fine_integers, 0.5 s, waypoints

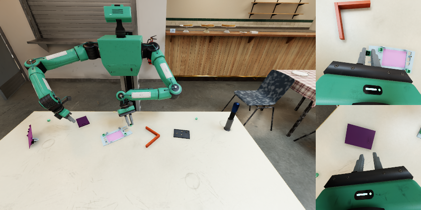R 514 -316 841, -26 24 -94, 51 86 8, 28. L 532 97 825, 43 28 -86, 53 -85 -1, 16. Base. Camera 1297 273 1510, -83 2 -56, 1 100 1
51410,-31624,84131,-7301,-27162,-2351,2767,53225,9683,82524,-27807,-7864,-7631,1599,0,0,0

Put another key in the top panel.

46845,-46850,82733,-2702,-28590,-885,2767,62811,-2516,82053,-27966,-7648,-7766,0,-11,22,1
